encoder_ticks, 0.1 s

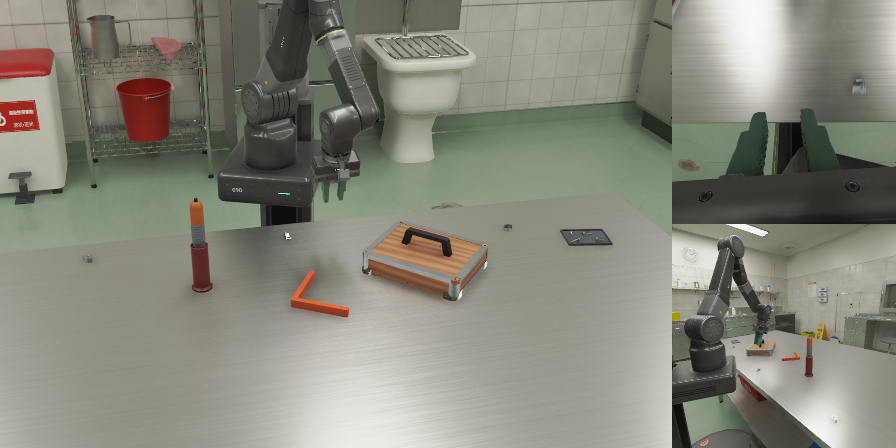R joints -45 35 106 10 55 13, 312 209 142, -29 -8 -95, 42 -91 -5, 26. Torso joints 474. Base. Camera 2076 449 1005, -88 -11 -47, -14 99 1
1532,2448,3253,2163,2672,2198,26,474,0,0,2048

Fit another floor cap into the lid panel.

1586,2464,3251,2225,2684,2185,25,474,0,0,2048
